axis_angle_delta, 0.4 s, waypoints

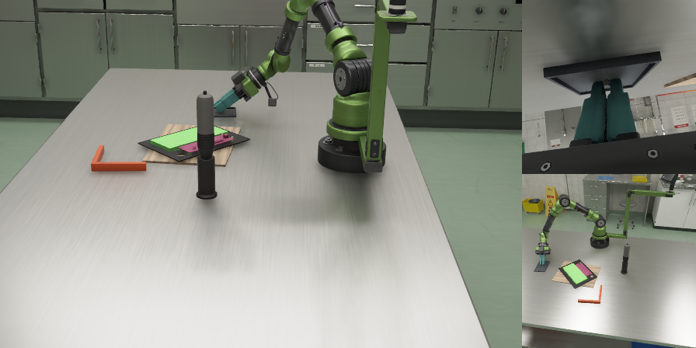R 367 -360 22, 78 16 -60, -20 98 0, 6. Camera 156 1829 712, 4 -92 -38, -100 -4 1

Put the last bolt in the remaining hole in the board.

position: 0.1 2.2 2.5; rotation: -0.20 0.65 0.73 7.9; gripper: 0.5
